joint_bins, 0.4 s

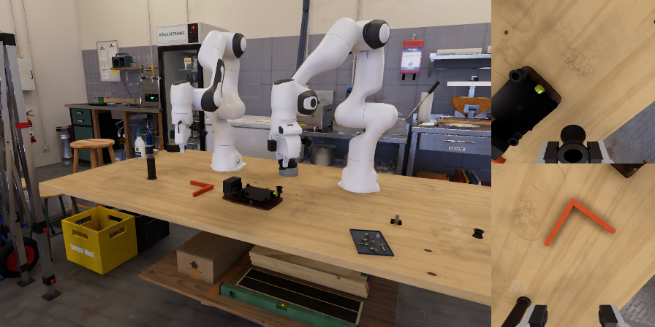R joints -9 -13 14 157 5 36 -119, 449 -330 950, 0 0 -100, 87 50 0, 50. L joints -2 1 27 140 -2 39 -19, 493 151 955, 0 1 -100, 72 69 1, 27. Camera 1516 540 1229, -86 -45 -25, -47 88 0

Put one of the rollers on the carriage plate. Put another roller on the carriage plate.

128 128 128 128 128 128 128 158 145 174 125 117 86 101 154 0
